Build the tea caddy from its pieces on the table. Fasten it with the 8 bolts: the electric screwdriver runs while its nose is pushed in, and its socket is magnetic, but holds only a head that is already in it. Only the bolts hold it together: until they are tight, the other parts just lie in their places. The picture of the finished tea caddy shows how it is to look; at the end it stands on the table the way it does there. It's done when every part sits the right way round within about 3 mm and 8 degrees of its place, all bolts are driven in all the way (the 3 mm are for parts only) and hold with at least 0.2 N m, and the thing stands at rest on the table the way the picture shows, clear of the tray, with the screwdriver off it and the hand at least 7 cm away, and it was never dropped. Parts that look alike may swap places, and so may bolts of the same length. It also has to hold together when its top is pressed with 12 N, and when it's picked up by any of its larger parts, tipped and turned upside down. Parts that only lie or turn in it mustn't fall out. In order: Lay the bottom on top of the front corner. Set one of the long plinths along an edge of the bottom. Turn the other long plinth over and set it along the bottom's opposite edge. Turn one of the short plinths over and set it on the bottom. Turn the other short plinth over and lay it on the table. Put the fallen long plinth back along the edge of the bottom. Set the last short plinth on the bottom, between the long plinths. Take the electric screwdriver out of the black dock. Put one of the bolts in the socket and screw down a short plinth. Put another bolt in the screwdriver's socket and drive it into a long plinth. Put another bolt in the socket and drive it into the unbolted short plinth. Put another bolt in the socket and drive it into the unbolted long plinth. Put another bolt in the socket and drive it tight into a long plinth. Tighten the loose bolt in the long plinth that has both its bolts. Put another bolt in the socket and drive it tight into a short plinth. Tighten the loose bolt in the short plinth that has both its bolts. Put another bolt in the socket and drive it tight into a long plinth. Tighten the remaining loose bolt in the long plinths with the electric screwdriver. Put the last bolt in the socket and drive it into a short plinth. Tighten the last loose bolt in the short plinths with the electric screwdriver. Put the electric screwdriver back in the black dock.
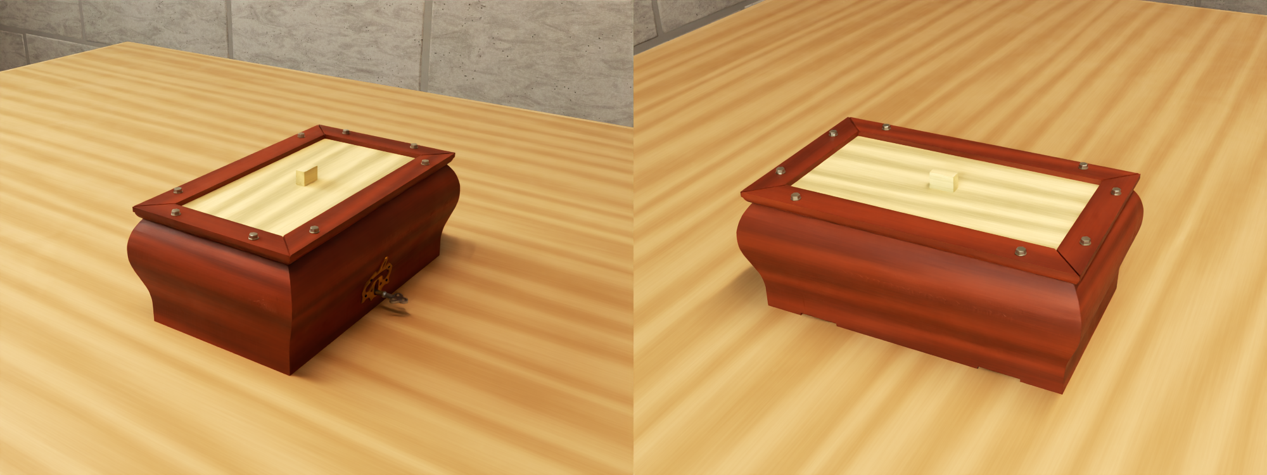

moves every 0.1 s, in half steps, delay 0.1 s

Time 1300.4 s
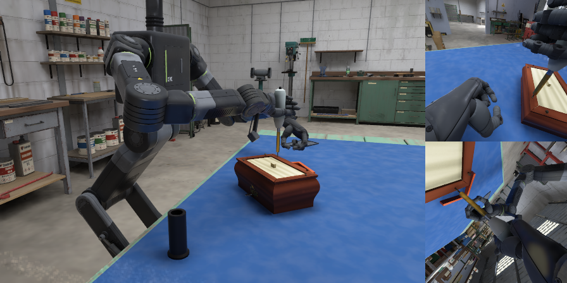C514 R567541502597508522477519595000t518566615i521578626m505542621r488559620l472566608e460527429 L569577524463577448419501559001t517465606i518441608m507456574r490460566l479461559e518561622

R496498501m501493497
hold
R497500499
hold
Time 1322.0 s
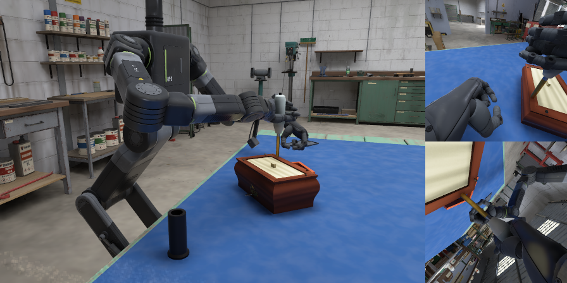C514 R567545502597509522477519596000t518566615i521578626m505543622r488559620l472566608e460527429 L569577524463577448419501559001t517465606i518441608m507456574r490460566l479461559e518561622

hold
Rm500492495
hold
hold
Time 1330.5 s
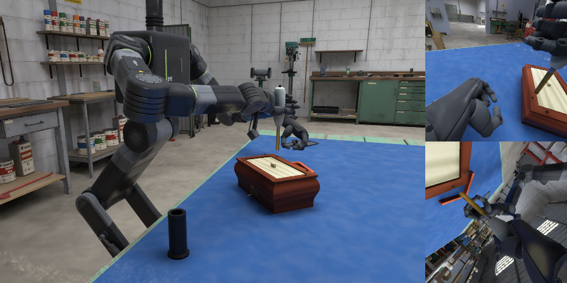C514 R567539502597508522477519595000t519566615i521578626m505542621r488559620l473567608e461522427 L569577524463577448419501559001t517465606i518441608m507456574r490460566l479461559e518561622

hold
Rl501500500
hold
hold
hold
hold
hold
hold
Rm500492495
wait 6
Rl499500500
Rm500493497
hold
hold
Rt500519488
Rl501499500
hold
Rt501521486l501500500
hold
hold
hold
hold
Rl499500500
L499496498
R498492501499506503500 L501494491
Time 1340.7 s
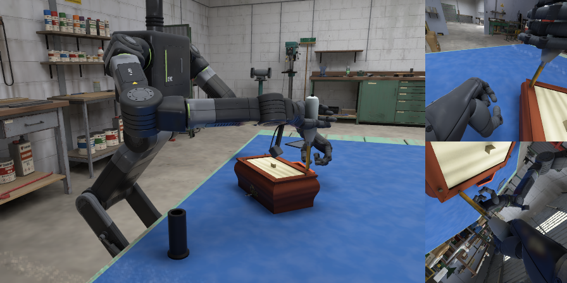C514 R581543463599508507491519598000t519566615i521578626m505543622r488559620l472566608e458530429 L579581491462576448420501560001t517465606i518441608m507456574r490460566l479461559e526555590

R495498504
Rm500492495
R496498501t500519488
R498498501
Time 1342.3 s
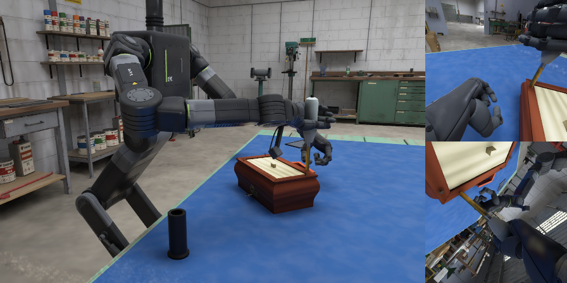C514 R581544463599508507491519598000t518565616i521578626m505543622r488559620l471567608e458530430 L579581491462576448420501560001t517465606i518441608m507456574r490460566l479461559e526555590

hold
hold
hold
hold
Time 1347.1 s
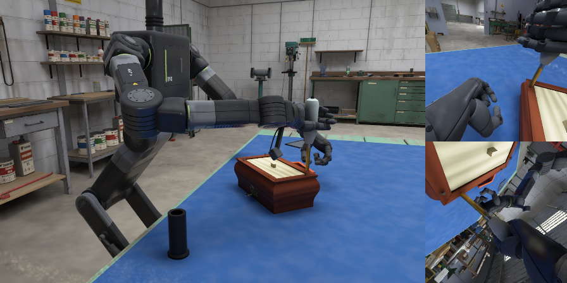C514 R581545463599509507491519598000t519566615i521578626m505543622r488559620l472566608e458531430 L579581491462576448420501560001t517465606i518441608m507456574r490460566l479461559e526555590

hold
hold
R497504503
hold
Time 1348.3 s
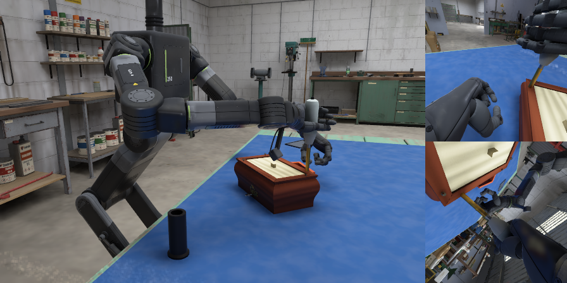C514 R581545463599509507491519598000t518566615i521578626m505542622r488559620l473566608e458531430 L579581491462576448420501560001t517465606i518441608m507456574r490460566l479461559e526555590

hold
R499504503m501492495
Rm501492496
Rl499500500
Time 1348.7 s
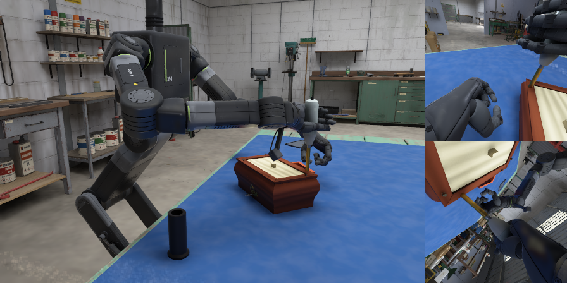C514 R581545463599509507491519598000t518566615i521578626m505541621r488559620l473566608e458531430 L579581491462576448420501560001t517465606i518441608m507456574r490460566l479461559e526555590

Rm501493497
hold
Ri499495500
hold
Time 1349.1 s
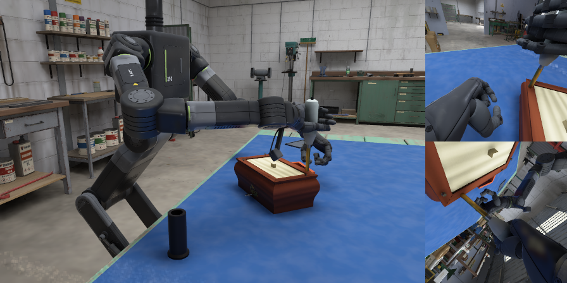C514 R581545463599509508491519598000t518566616i521578626m504542622r488559620l472566608e458531430 L579581491462576448420501560001t517465606i518441608m507456574r490460566l479461559e526555590

hold
hold
hold
hold
hold
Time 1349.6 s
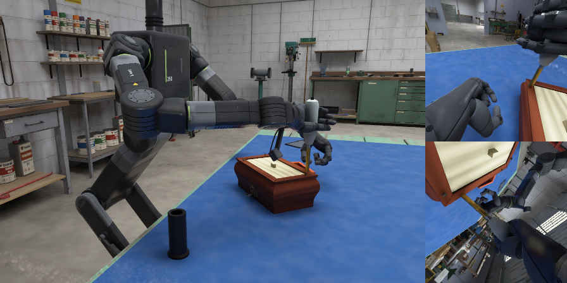C514 R581545463599509507491519598000t518566616i520578626m504542622r488559620l472566608e458531430 L579581491462576448420501560001t517465606i518441608m507456574r490460566l479461559e526555590

hold
hold
hold
hold
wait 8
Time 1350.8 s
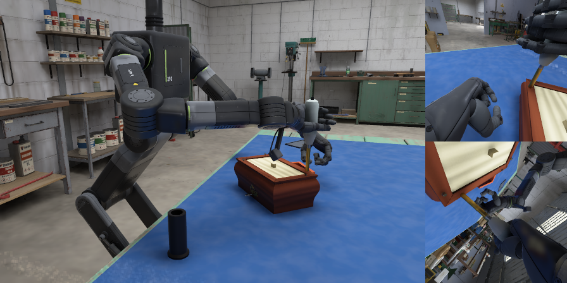C514 R581545463599509507491519598000t518566616i520578626m504542622r488559620l472566608e458531430 L579581491462576448420501560001t517465606i518441608m507456574r490460566l479461559e526555590

hold
Ri501495500
hold
hold
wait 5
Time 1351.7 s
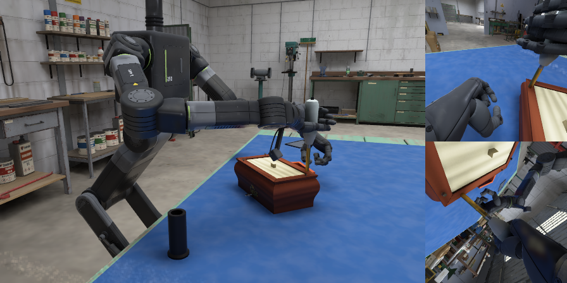C514 R581545463599509507491519598000t518566616i521578626m504542622r488559620l472566608e458531430 L579581491462576448420501560001t517465606i518441608m507456574r490460566l479461559e526555590

hold
hold
hold
hold
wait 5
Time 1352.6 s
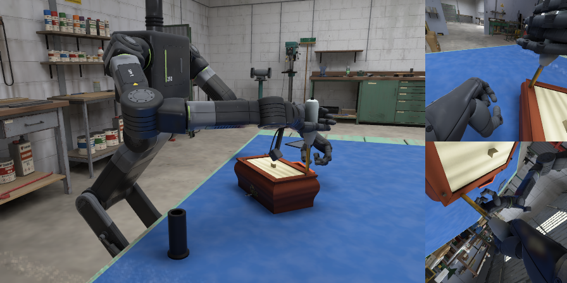C514 R581545463599509507491519598000t518566616i521578626m504542622r488559620l472566608e458531430 L579581491462576448420501560001t517465606i518441608m507456574r490460566l479461559e526555590

hold
Rl501500500
hold
R499502503
R497498503
R497492503
R496488501
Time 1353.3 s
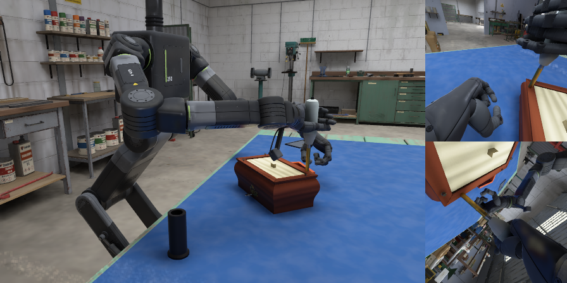C514 R581545463599509507491519598000t518566616i521578626m504542622r488559620l472566608e458530430 L579581491462576448420501560001t517465606i518441608m507456574r490460566l479461559e526555590

R496482501
R497474503
R497468503
R499468503l499500500
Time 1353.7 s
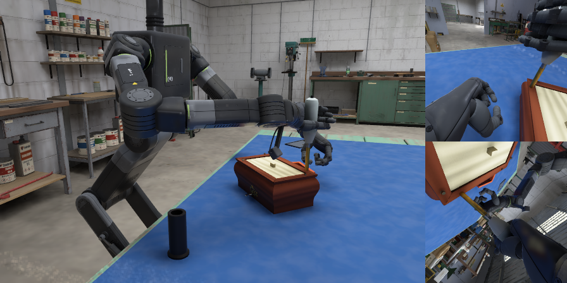C514 R581543463599508507491519598000t518566616i521578626m504542622r488559620l472566608e457529429 L579581491462576448420501560001t517465606i518441608m507456574r490460566l479461559e526555590

R500474500
R499488503
Rt501519487
hold
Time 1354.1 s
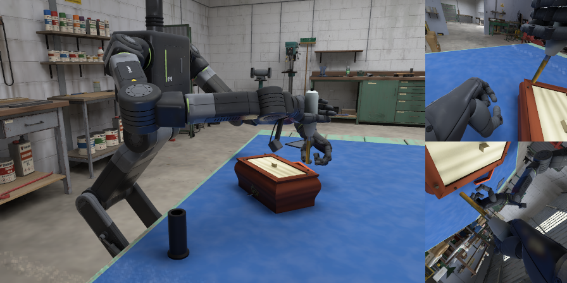C514 R581539463599508507492520598000t518566616i521578626m504542622r488559620l471566608e458528428 L579581491462576448420501560001t517465606i518441608m507456574r490460566l479461559e526555590

Rl501499500
hold
hold
Ri500494500
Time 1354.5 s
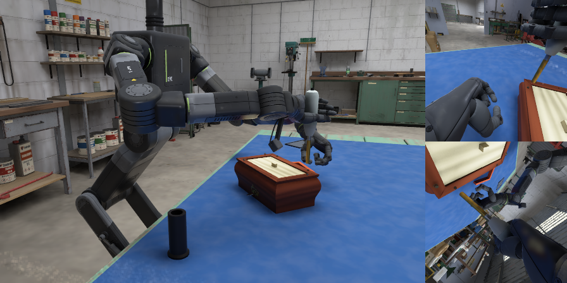C514 R581539463599508507491519598000t518567615i521578626m504542622r488559620l472566608e458528428 L579581491462576448420501560001t517465606i518441608m507456574r490460566l479461559e526555590

hold
hold
Ri500495500
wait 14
Rl499500500
hold
hold
hold
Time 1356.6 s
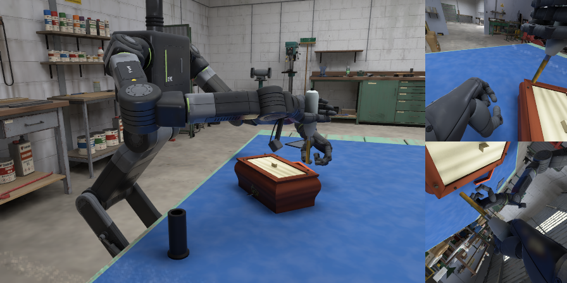C514 R581539463599508507491519598000t518566615i521578626m504542622r488559620l472566608e458528428 L579581491462576448420501560001t517465606i518441608m507456574r490460566l479461559e526555590

Rl501500500
Rt501518488
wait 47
L498496505504500499500
L498494511521500492500
R499494503 L498488522539500485500
R499484503 L498480539550498479500
R498474507 L499474558552496478500
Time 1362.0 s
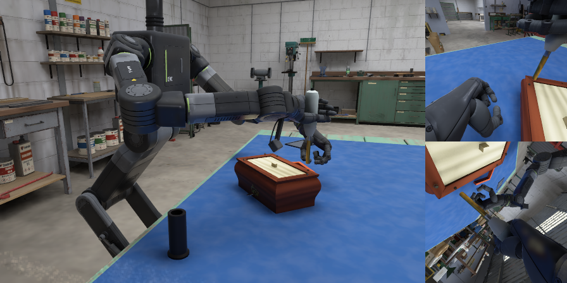C514 R581539463599508507491519598000t518566615i521578626m504542622r488559620l472566608e458527428 L578580493468587463419496559001t517465606i518441608m507456574r490460566l479461559e530551591

R498460516503498501500 L501470581551494476500
R496452529505496502500 L503468597549494477500
R496454551510496505500 L501466604545496478500
R493464571515494505500 L502464606542496480500
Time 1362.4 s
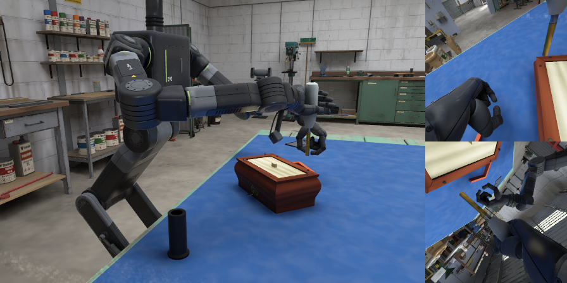C514 R581531466599508509490517598000t518566615i521578626m504542622r488559620l472566608e459523427 L579575510485599494416490553001t517465606i518441608m507456574r490460566l479461559e535547599

R491476587519492505500 L501466604536496482500
R488480597523490504500 L503466604532496483500
R487480601523490504500 L503468604527498486500
R487480601523490504500 L502472606521498488500
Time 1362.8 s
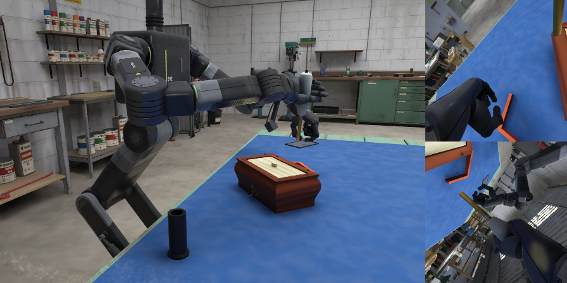C514 R579527484598509516484502599000t518566615i521578626m504542622r488559620l472566608e463525429 L580569530498598517413490547001t517465606i518441608m507456574r490460566l479461559e537544611

R488480597521490505500 L503476608515496490500e497482582
R488486597522490507500 L503478608510496492500
R490488596521492505500 L504478610502496495500
R492490595521492505500 L503476608497496497500
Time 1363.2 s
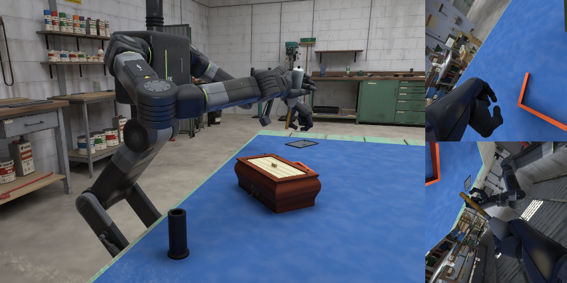C514 R577525504597509524478486597000t518566615i521578626m504542622r488559620l472566608e469527434 L581564552505596526411492544001t517465606i518441608m507456574r490460566l479461559e535540629

R491490587521492505500 L504474612490496497500
R491488572519492504500 L504476616485494499500
R493488550511494502500 L503476619480494503500
R497490531507496502500 L501474615477494507500e433434620
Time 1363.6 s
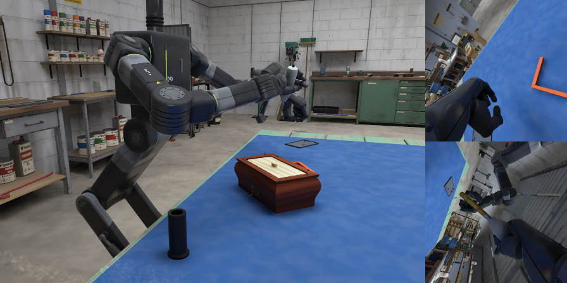C514 R576523521595508530473473593000t518566615i521578626m504542622r488559620l472566608e475532440 L582560575505598518409497542001t517465606i518441608m507456574r490460566l479461559e525534652

L504474612471494509500
R498496501 L507476607468494510500
L506482594464494512500
L503486576460496513500
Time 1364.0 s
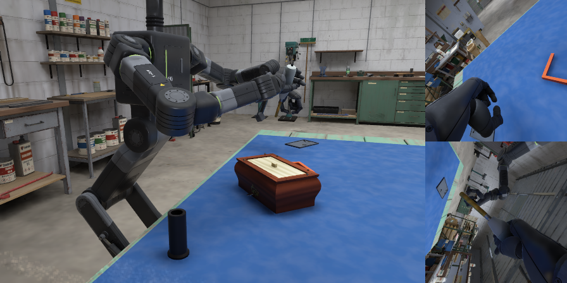C514 R576523524595508531472471592000t518566615i521578626m504542622r488559620l472566608e475532441 L583555598498600498408499539001t517465606i518441608m507456574r490460566l479461559e510515672

L502490555454496515500
L503492535456498515500
L504494516471498509500
hold
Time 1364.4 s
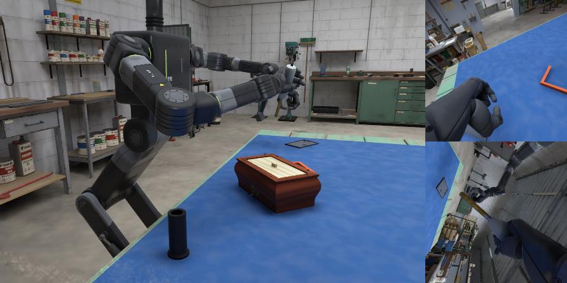C514 R576522524595508531472471592000t518566615i521578626m504542622r488559620l472566608e475532441 L584553608489595470407501537001t517465606i518441608m507456574r490460566l479461559e505498678

hold
hold
hold
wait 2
B500502500
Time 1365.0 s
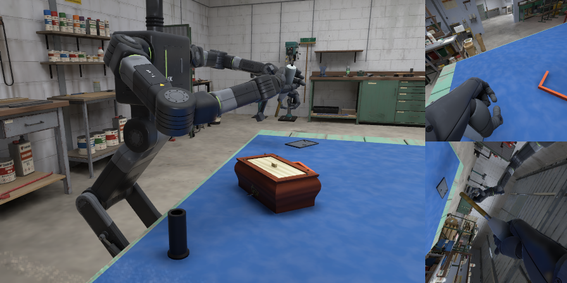C514 R576523524595508531472471592000t518566615i521578626m504542622r488559620l472566608e475532441 L585553608488594467407501537001t517465606i518441608m507456574r490460566l479461559e505498678

B502510500
B505522500
B508535500
L506504510 B510544501
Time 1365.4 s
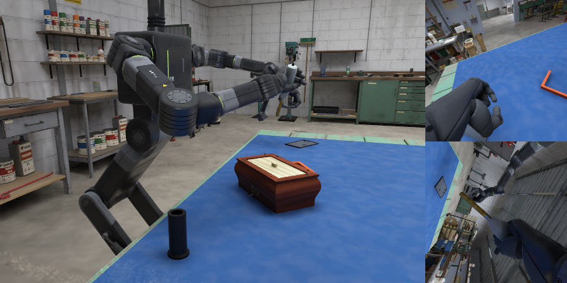C514 R580522530595507531472471592000t518566615i521578626m504542622r488559620l472566608e480532448 L589552614489594468407501537001t517465606i518441608m507456574r490460566l479461559e510498685

B511550501
B512553501
B512552500
B511548500
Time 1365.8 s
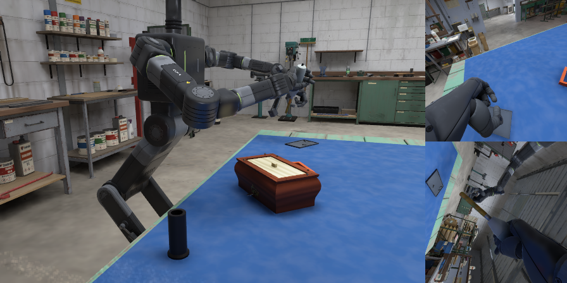C514 R594523551595508531472472592000t518566615i521578626m504542622r488559620l472566608e493532467 L602553636488594467407501536001t517465606i518441608m507456574r490460566l479461559e522498704

B509540501
B507531501
B505519500
B502508500
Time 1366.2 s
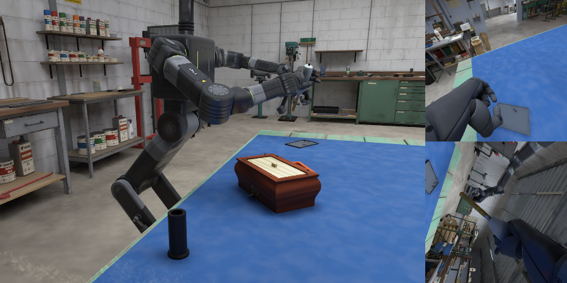C514 R602523563595508531472472592000t518566615i521578626m504542622r488559620l472566608e501533479 L610553648488594467407501536001t517465606i518441608m507456574r490460566l479461559e530497716

hold
hold
hold
hold
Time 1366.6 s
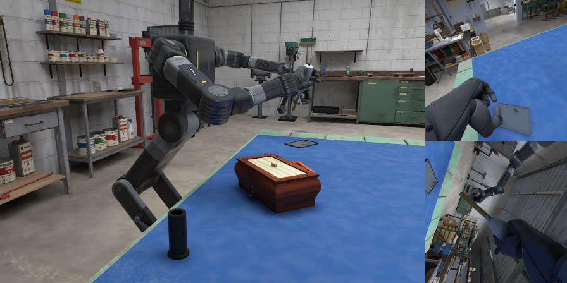C514 R602522562595507531472471592000t518566615i521578626m504542622r488559620l472566608e501533479 L609552647489594467407501536001t517465606i518441608m507456574r490460566l479461559e530498716

hold
Rt501519487
hold
hold
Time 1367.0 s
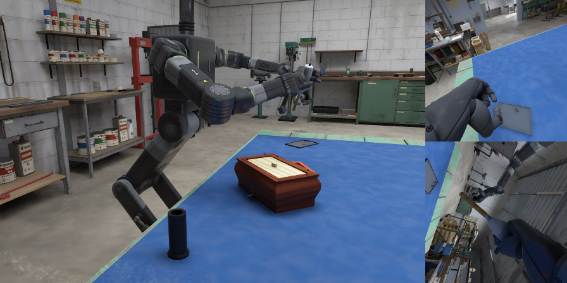C514 R602523563595508531472471592000t518567615i521578626m504542622r488559620l472566608e502532479 L610553648488594467407501536001t517465606i518441608m507456574r490460566l479461559e530498716

hold
hold
hold
hold
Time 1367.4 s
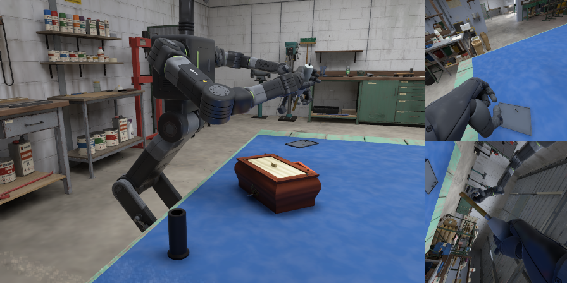C514 R602523563595508531472471592000t518567615i521578626m504542622r488559620l472566608e502532479 L610553647488594467407501536001t517465606i518441608m507456574r490460566l479461559e530498716

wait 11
Lt500501500i500499500
R496494495l499500500 L499500496500504500500
R495490491 L502506495502512499500
R490488480 L505514490502526499500
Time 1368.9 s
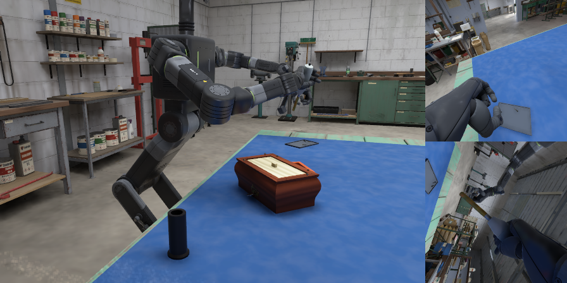C514 R602522562595508531472471592000t518567615i521578626m504542622r488559620l471566608e501532479 L610553647488594467408501538002t517466606i518440608m507456574r490460566l479461559e530502716

R486488465 L507524485504540499500
R479496450l501499500 L510534475506552498500
R473502442 L514542469506562498500
R476508447 L512550465506568498500
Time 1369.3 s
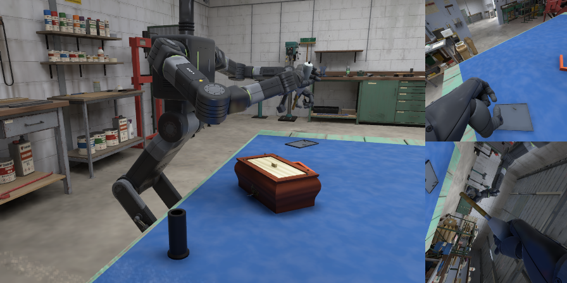C514 R599521555595508531472471592000t518567615i521578626m504542622r488559620l471565608e494533474 L612560644480595475423500564003t517466606i518440608m507456574r490460566l479461559e538523707

R484504463 L511554466505568496500
R490500480 L512562470506570493500
L513566473504568494500
L511570472504568494500
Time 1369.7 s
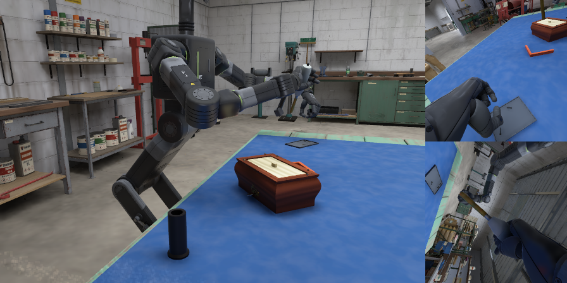C514 R596522548595508531472471592000t518567615i521578626m504542622r488559620l471565608e491534473 L614572639473596490462499592003t517466606i518440608m507456574r490460566l479461559e551533689

L507574474503570492500
L505572474503566492500
L507564474502558493500
L505548479502544495500
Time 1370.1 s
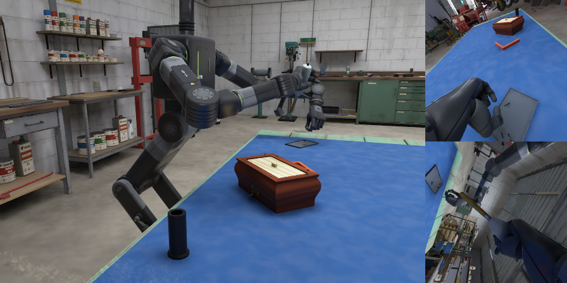C514 R596522548595508531472471592000t518567615i521578626m504542622r488559620l471565608e491534473 L616587634475597503507498600003t517466606i518440608m507456574r490460566l479461559e563535669

L502534484500532496500
L499518492501518497500
hold
hold
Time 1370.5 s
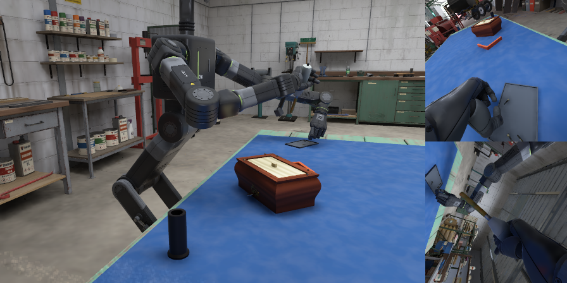C514 R596522548595508531472471592000t518567615i521578626m504542622r488559620l471565608e491534473 L617594632478597508527498596003t517466606i518440608m507456574r490460566l479461559e567533660

hold
L498498501
hold
hold
hold
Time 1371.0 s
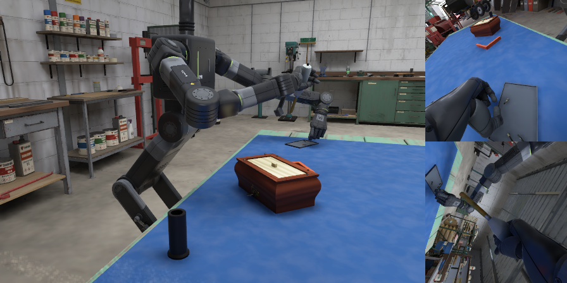C514 R596522548595508531472471592000t518567615i520578626m504542622r488559620l472565608e491534473 L617594632478597508527498596003t517466606i518440608m507456574r490460566l479461559e567533660

hold
hold
Rl501500500
Ri499494500
hold
hold
hold
hold
Ri501495500l499500500
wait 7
Rl501500500
hold
hold
hold
hold
L496498500
L493498498
L491500499
L489502500
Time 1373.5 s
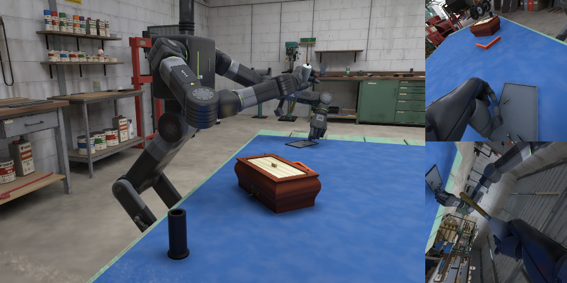C514 R596522548595508531472471592000t518567615i520578626m504542622r488559620l472566608e491534473 L616594632478597509527498596003t517466606i518440608m507456574r490460566l479461559e566534661

L487504501
L487502501
L487502501
L489502498
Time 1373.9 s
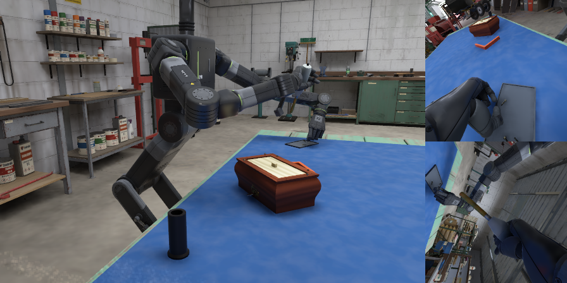C514 R596522548595508531472471592000t518567615i520578626m504542622r488559620l472566608e491534473 L614595632478597509527497596003t517466606i518440608m507456574r490460566l479461559e564536664

L488504496
L486504497
L487502499
L487500499
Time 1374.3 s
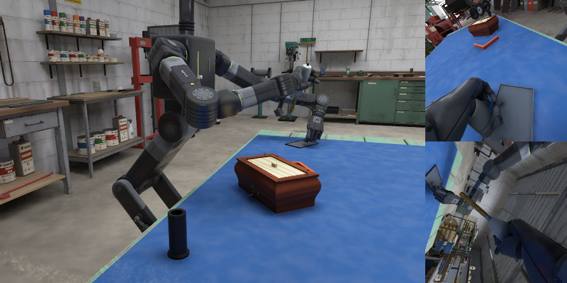C514 R596522548595508531472471592000t518567615i520578626m504542622r488559620l472566608e491534473 L612596632478597509527497596003t517466606i518440608m507456574r490460566l479461559e562538666

L487502499
L487502501
Rl499500500 L487502501
L489504498
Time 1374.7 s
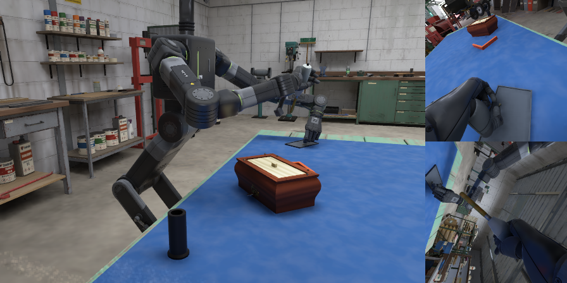C514 R596522548595508531472471592000t518567615i520578626m504542622r488559620l472566608e491534473 L610597632478597509527497596003t517466606i518440608m507456574r490460566l479461559e561539668

L490506497501502497500
L493506498
Rl501499500 L496508500500500500500
L498510501
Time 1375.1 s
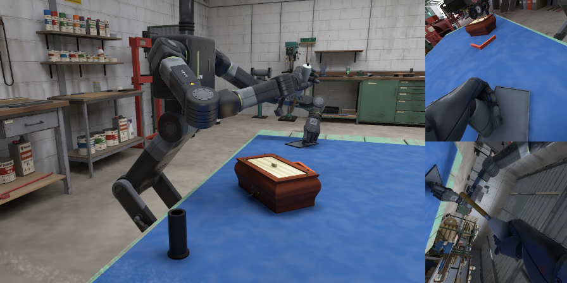C514 R596522548595508531472471592000t518567615i520578626m504542622r488559620l471566608e491534473 L609599632480597509528497596003t517466606i518440608m507456574r490460566l479461559e560540669

L500510500
L498508501
L497498499
L498496501
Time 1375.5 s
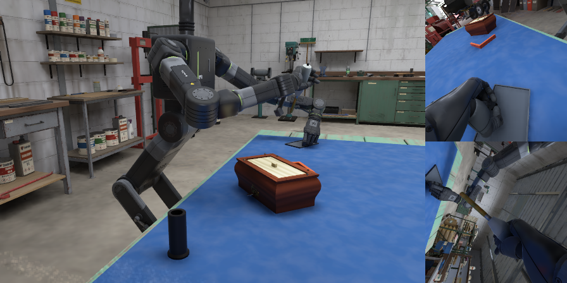C514 R596522548595508531472471592000t518567615i520578626m504542622r488559620l472565608e491534473 L609601632479597508527498596003t517466606i518441607m507456574r490460566l479461559e560540667

Li499499501
hold
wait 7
L496498501
L494498507
